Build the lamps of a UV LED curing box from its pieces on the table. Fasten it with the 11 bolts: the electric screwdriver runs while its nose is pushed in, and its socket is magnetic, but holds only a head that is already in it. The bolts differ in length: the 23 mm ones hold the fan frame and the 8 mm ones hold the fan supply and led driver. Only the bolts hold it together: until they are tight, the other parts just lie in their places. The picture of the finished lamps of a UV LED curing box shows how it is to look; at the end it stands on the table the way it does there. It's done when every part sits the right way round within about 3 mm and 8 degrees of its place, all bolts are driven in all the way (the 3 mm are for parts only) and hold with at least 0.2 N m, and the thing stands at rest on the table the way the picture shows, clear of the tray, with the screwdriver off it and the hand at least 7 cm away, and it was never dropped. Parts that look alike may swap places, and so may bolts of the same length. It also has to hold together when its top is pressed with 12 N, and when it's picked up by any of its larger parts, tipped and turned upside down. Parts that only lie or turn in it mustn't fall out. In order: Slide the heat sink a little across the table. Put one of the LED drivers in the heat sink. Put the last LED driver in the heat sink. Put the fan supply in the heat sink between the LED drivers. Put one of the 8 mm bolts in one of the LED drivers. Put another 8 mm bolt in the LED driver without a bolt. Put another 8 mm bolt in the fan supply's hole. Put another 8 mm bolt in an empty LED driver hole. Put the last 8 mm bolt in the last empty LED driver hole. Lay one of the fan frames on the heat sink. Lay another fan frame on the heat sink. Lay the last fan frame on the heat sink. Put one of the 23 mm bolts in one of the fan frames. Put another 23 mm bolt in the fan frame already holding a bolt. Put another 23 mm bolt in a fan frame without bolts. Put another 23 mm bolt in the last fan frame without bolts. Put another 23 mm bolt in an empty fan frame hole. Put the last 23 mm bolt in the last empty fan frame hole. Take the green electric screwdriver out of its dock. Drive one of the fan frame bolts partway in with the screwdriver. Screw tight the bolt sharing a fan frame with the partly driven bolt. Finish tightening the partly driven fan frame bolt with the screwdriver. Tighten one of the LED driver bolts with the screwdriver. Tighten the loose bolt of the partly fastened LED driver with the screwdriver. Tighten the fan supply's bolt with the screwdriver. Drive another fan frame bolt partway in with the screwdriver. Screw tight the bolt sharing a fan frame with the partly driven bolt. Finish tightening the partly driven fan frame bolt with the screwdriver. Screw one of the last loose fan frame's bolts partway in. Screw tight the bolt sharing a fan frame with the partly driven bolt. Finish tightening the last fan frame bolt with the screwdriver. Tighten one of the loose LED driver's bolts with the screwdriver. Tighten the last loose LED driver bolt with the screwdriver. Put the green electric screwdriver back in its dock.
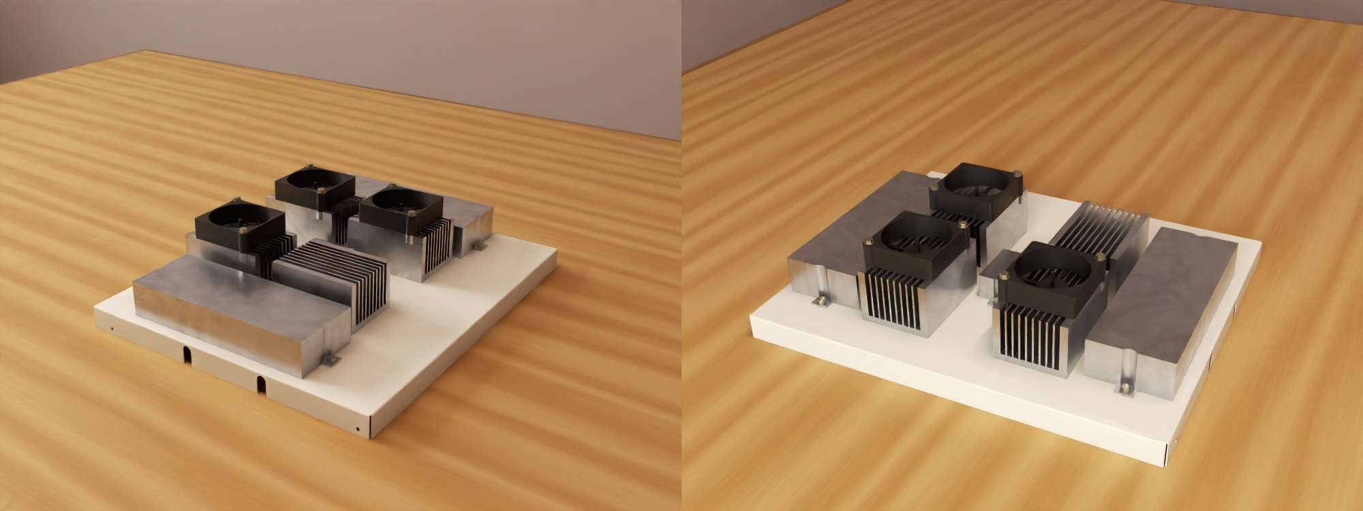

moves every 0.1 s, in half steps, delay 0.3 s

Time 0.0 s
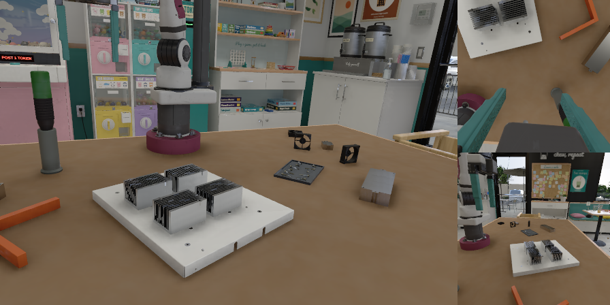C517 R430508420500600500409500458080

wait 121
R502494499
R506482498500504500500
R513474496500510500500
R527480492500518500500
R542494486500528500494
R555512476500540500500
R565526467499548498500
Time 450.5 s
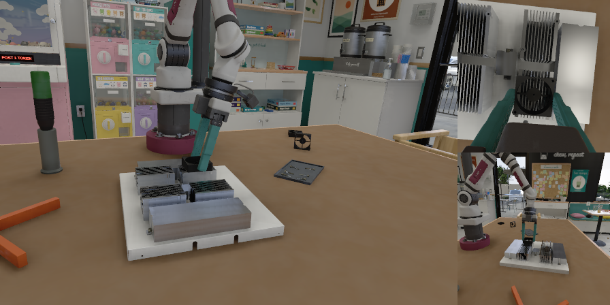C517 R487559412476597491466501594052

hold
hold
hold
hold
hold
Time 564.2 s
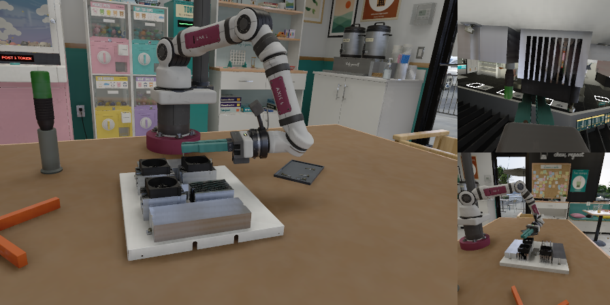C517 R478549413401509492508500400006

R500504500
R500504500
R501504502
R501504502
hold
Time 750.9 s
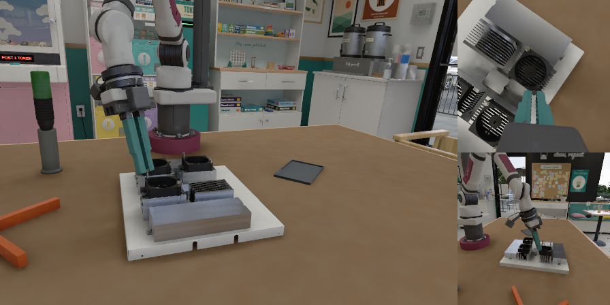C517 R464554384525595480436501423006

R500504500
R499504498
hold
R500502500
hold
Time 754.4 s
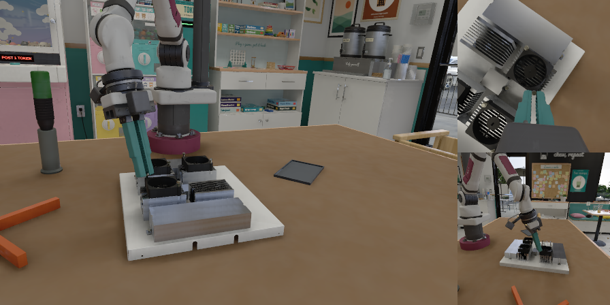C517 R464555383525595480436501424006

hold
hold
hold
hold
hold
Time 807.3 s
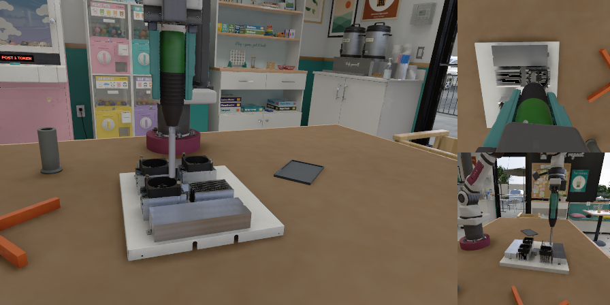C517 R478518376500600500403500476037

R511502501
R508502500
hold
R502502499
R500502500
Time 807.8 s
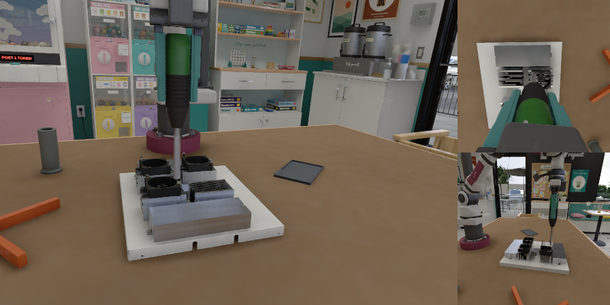C517 R480519376500600500403500476037

R500502500
R500500500
R501502502
R501504502
R498506501
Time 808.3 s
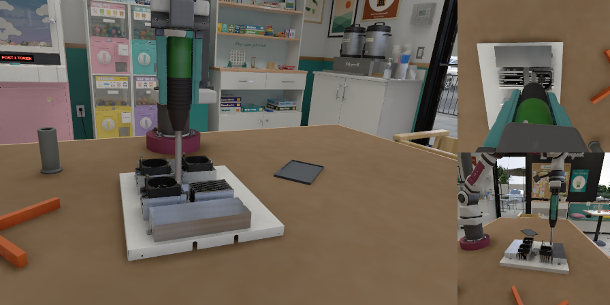C517 R480520376500600500403500476037

R498508501
R498510501
R498512501
hold
hold
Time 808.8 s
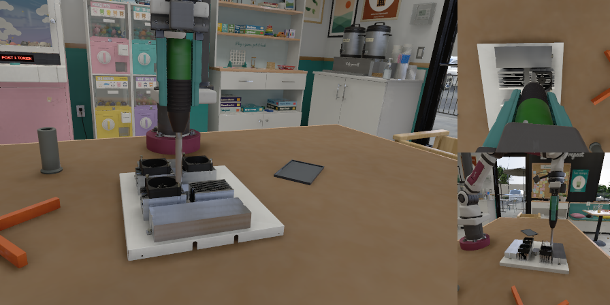C517 R481521376501600500403500476037

hold
R498506501
hold
hold
R498506501
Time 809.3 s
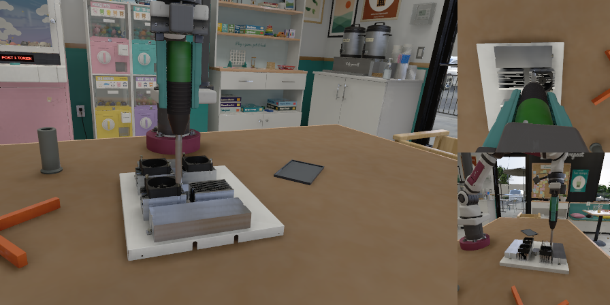C517 R480522376501600500403500476037

R499508502
hold
hold
hold
R500508500
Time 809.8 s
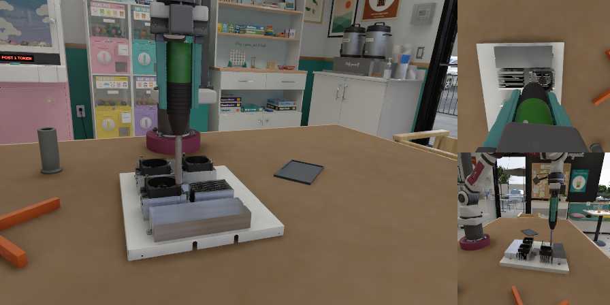C517 R480522376501600499403500476037

hold
hold
hold
hold
hold
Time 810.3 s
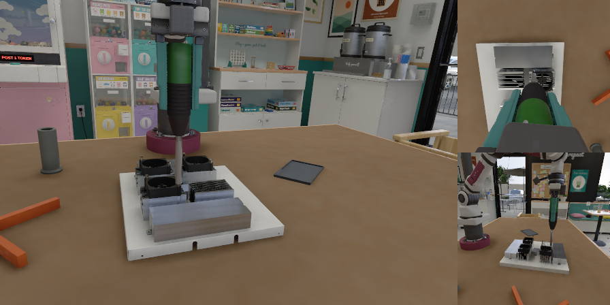C517 R481522376500600499403500476037

hold
R498508501
hold
hold
R499508502
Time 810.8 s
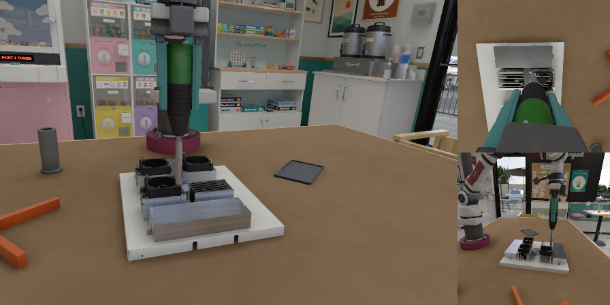C517 R480523376500600499403500476037

hold
hold
R500508500
hold
hold
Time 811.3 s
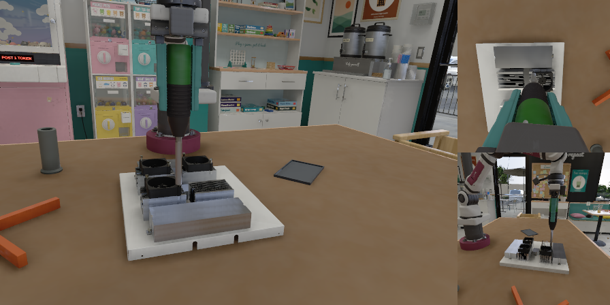C517 R480523376501600499403500476037

R498508501
hold
hold
R499508502
hold
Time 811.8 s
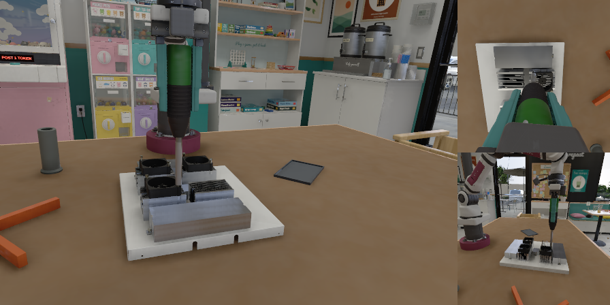C517 R480523376500600499403500476037

hold
R498508501
hold
hold
hold
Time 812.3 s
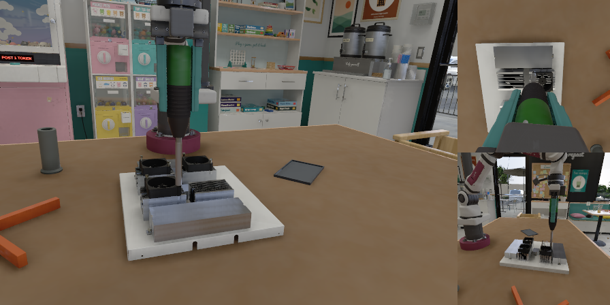C517 R480523376501600499403500476037

hold
R500508500
hold
hold
hold
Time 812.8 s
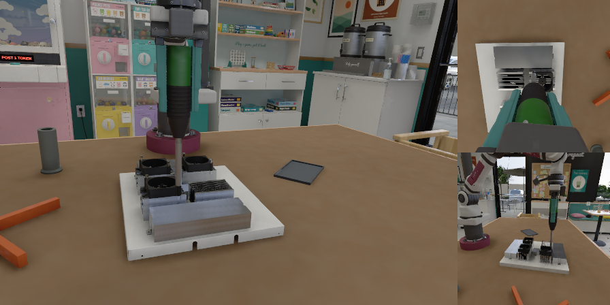C517 R480523376501600499403500476037

hold
hold
hold
R499508502
hold
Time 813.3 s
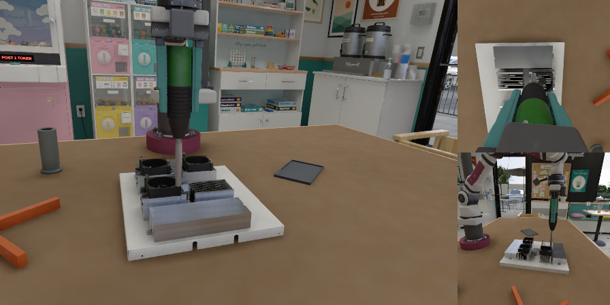C517 R481524376500600500403500476037

hold
hold
hold
hold
hold
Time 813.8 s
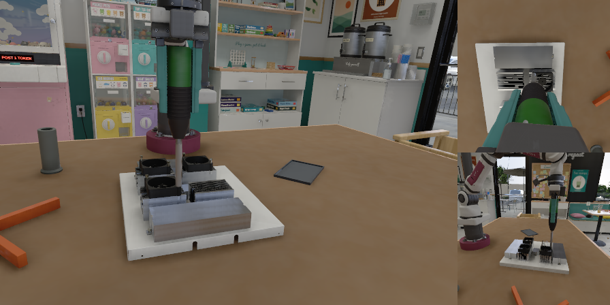C517 R480524376500600499403500476037

R498508501
hold
hold
hold
hold
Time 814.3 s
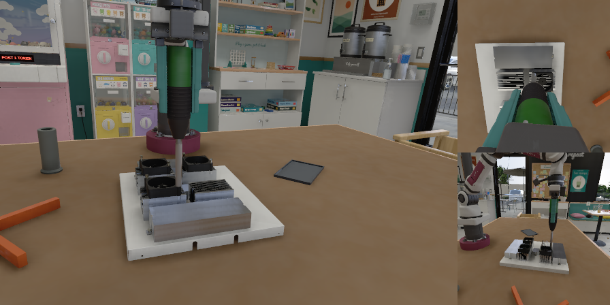C517 R480524376501600499403500476037

hold
hold
hold
hold
hold
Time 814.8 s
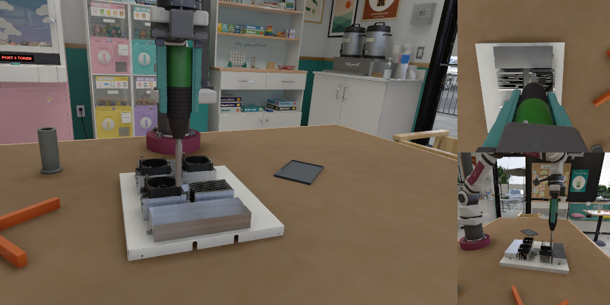C517 R480524376501600499403500476037

hold
hold
hold
hold
hold
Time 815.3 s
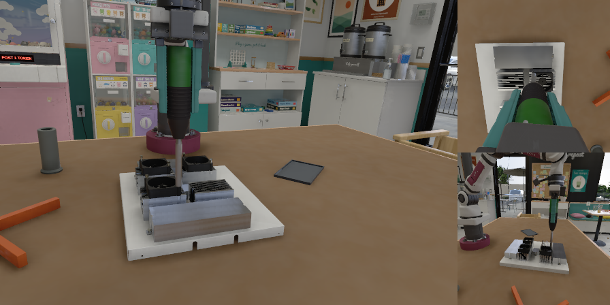C517 R480524376501600499403500476037

hold
hold
hold
hold
hold
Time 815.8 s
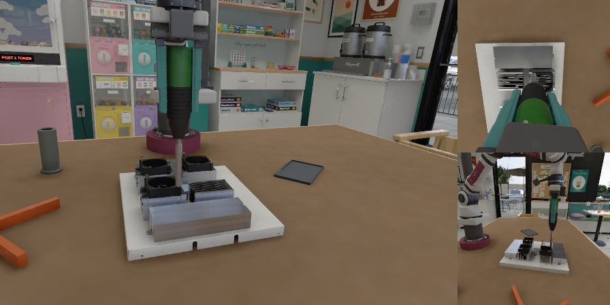C517 R480524376501600499403500476037

hold
hold
hold
hold
hold
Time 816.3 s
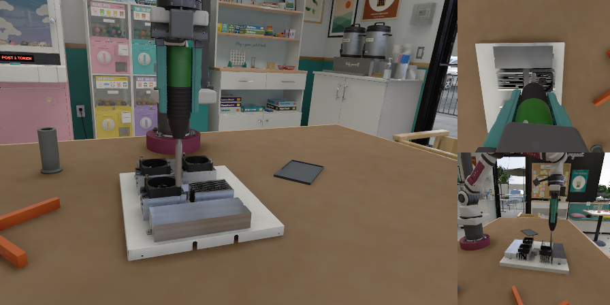C517 R480524376501600499403500476037

hold
hold
hold
hold
hold
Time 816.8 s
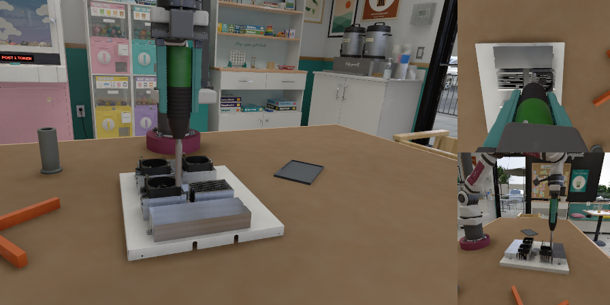C517 R480524376501600499403500476037

hold
hold
hold
hold
hold
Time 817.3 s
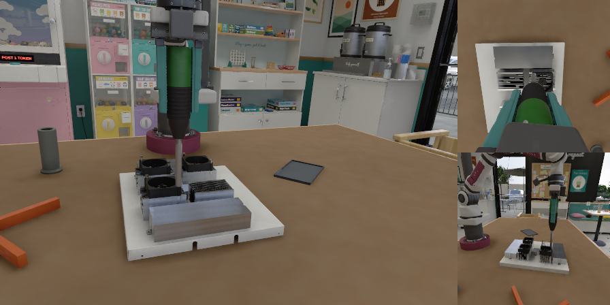C517 R480524376501600499403500476037

hold
hold
hold
hold
hold
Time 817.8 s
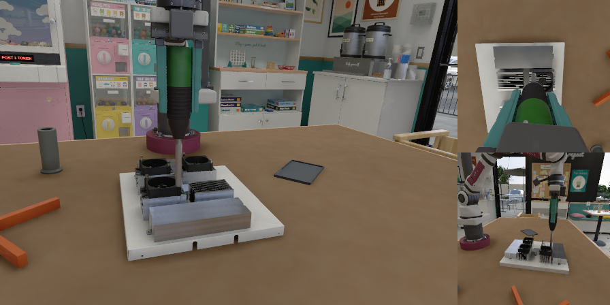C517 R480524376501600499403500476037

hold
hold
hold
hold
hold
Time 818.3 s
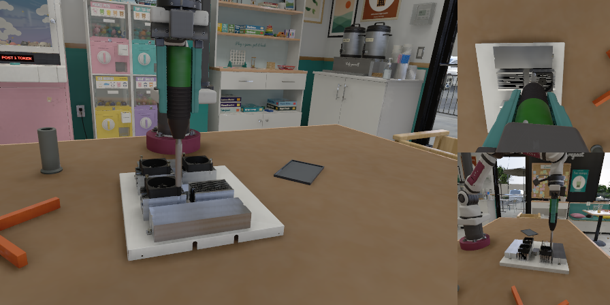C517 R480524376501600499403500476037

hold
hold
hold
hold
hold
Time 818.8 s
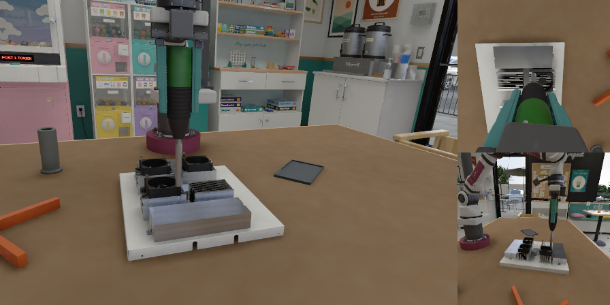C517 R480524376501600499403500476037

hold
hold
R498502501
R498496501
R498494501
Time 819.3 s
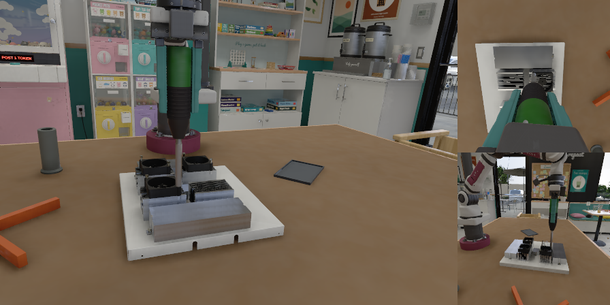C517 R480524376501600499403500476037

R500492500
R498488501
R498480501
R498474501
R497470503
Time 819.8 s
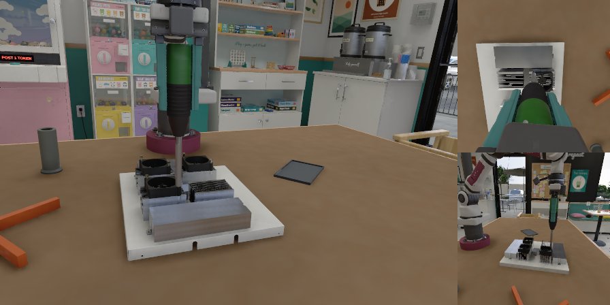C517 R481523376500600500403500476037

R479468514
R461472524
R450484529
R451498531
R463510525
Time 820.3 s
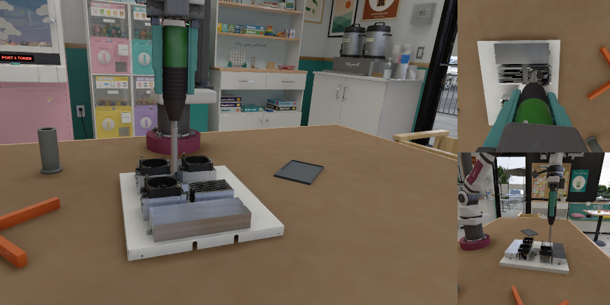C517 R476515379500600499403500476037

R478518517
R490520509
R497516505
hold
hold
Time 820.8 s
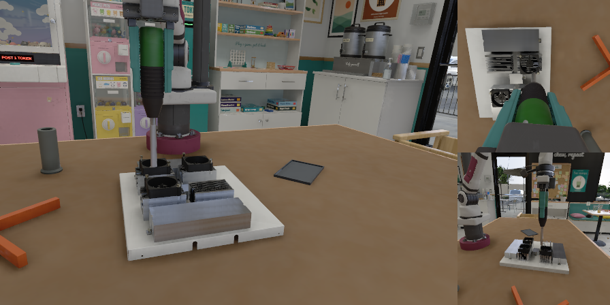C517 R468518384500600500403500476037

R500498500
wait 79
R496498499
R491496496
R488496495
R490498495
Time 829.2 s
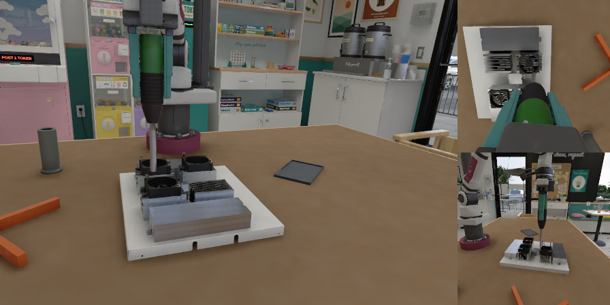C517 R468520384500600500403500476037

R491502496
R493502498
R496502501
R498502501
R500502500
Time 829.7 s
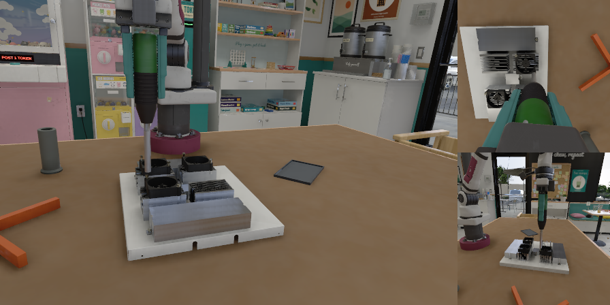C517 R465520383500600500403500476037

R500502500
R501502502
R501502502
R501504502
R501506502
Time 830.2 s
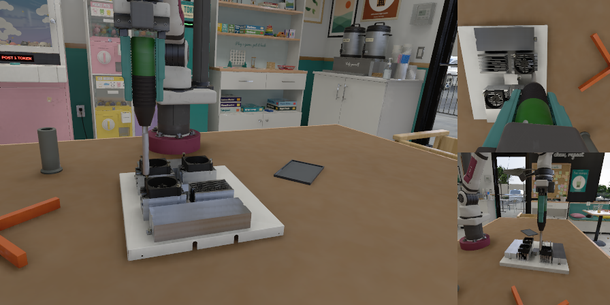C517 R465521383500600500403500476037

R501508502
R501508502
R500508500
hold
R499506498
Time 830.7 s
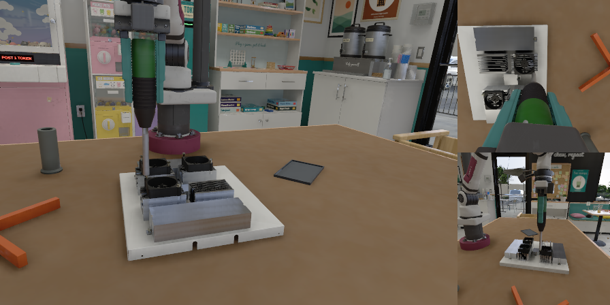C517 R465522383500600499403500476037

hold
hold
hold
R499506502
R499508502
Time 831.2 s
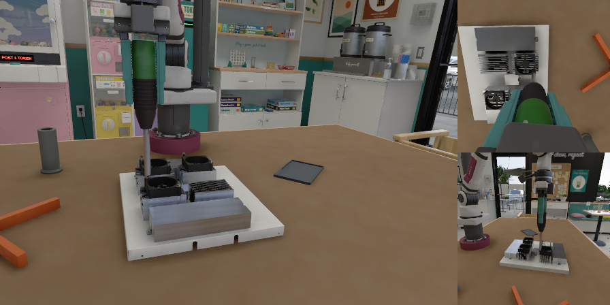C517 R465522383501600499403500476037

hold
hold
R501508502
hold
hold
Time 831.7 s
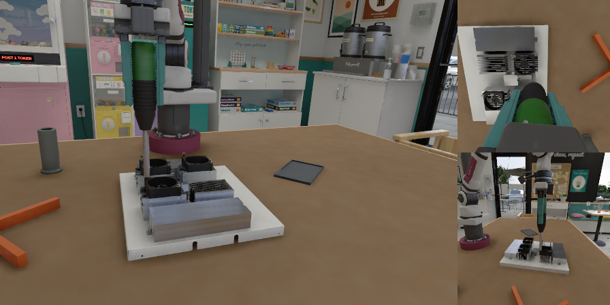C517 R465523383500600499403500476037

hold
R498506501
hold
hold
R499506502
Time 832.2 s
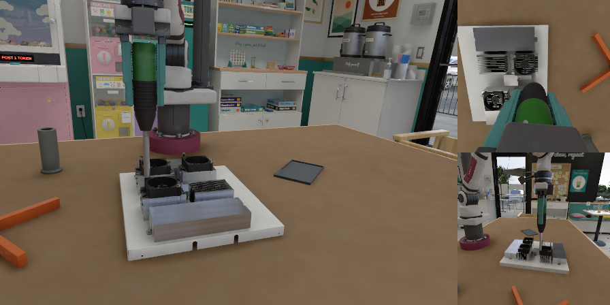C517 R465523383500600499403500476037

R499508502
hold
hold
hold
hold
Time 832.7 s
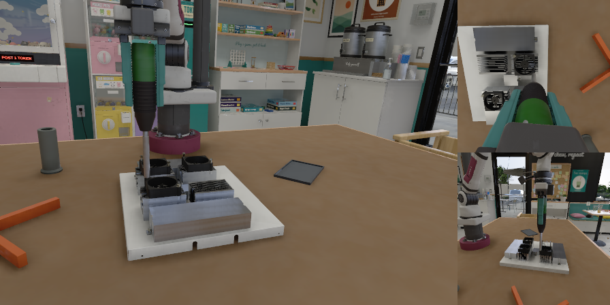C517 R465523383500600499403500476037

R501508502
hold
hold
hold
hold
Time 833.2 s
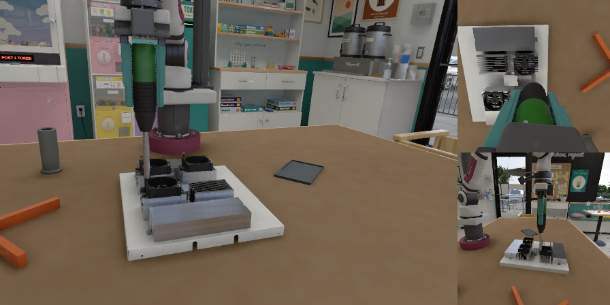C517 R465523383500600499403500476037

hold
R498508501
hold
hold
hold
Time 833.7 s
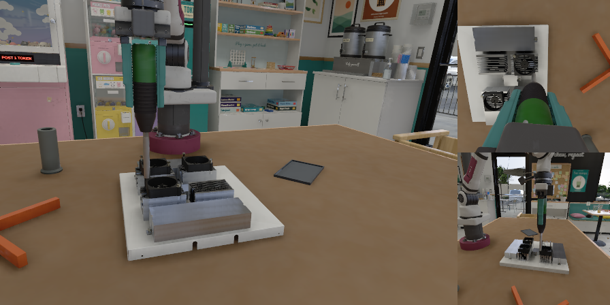C517 R465523383500600499403500476037

R499506502
hold
hold
R499508502
hold
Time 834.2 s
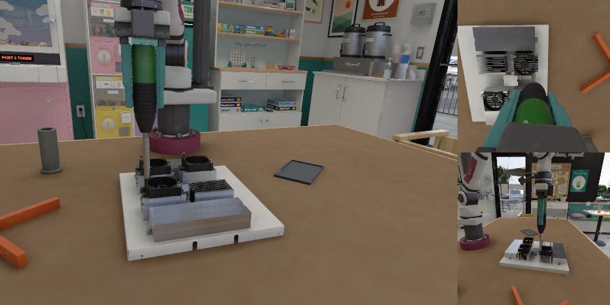C517 R465524383500600499403500476037

hold
hold
hold
hold
hold
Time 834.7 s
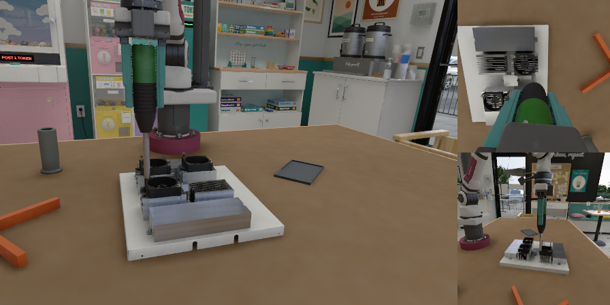C517 R465524383500600499403500476037

hold
hold
hold
hold
hold
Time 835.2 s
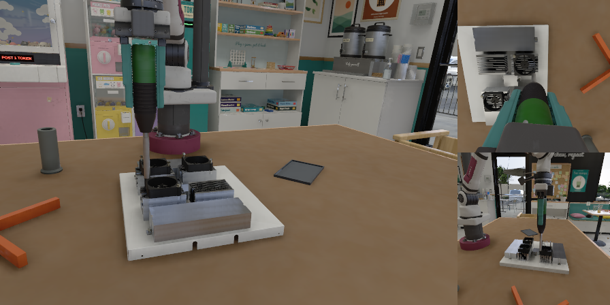C517 R465524383500600499403500476037

hold
hold
hold
hold
hold
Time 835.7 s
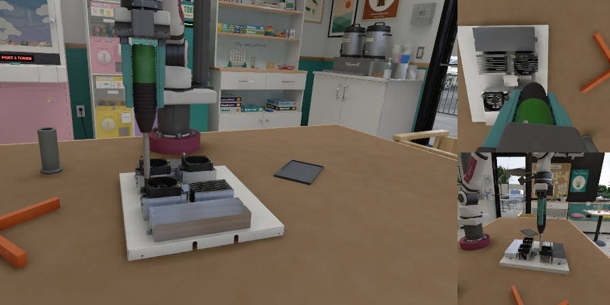C517 R465524383500600499403500476037

hold
hold
hold
hold
hold
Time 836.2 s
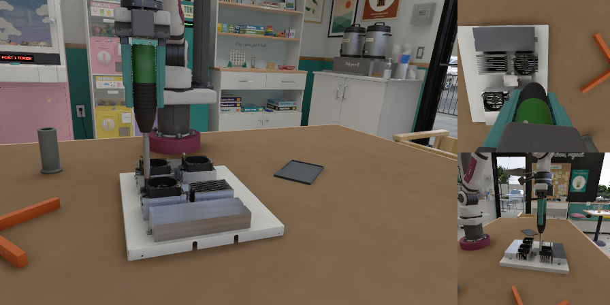C517 R465524383500600499403500476037

hold
hold
hold
hold
hold
